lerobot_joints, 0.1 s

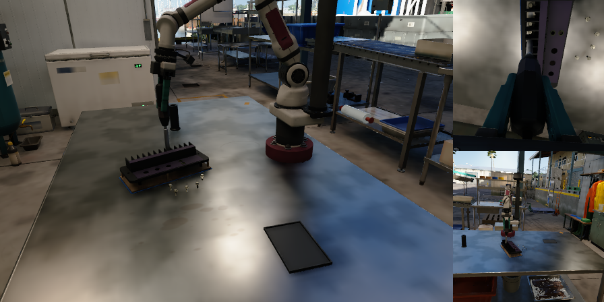R joints 6 21 97 -12 60 -37, 440 -28 216, 19 4 -98, -22 98 0, 33. Camera 518 965 480, -25 -88 -40, -96 29 -2
{"j1.pos": 5.6, "j2.pos": 20.9, "j3.pos": 97.2, "j4.pos": -11.7, "j5.pos": 60.2, "j6.pos": -36.9, "grip.pos": 41}

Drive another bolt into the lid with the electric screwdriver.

{"j1.pos": 5.4, "j2.pos": 21.2, "j3.pos": 97.4, "j4.pos": -12.0, "j5.pos": 59.7, "j6.pos": -36.4, "grip.pos": 0}
